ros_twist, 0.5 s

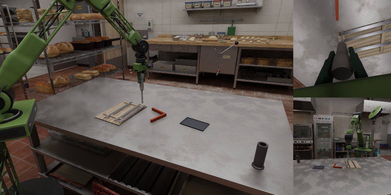R 865 70 193, 0 0 -100, -81 -59 0, 34. Base. Camera 444 -1136 601, 33 87 -38, 93 -36 -3

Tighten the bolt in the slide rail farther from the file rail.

twist: {linear: {x: 0.003, y: -0.006, z: -0.002}, angular: {x: 0.00, y: 0.00, z: 0.00}}
gripper: {position: 0.010}
cmd_vel: {linear: {x: 0.000, y: 0.000}, angular: {z: 0.000}}
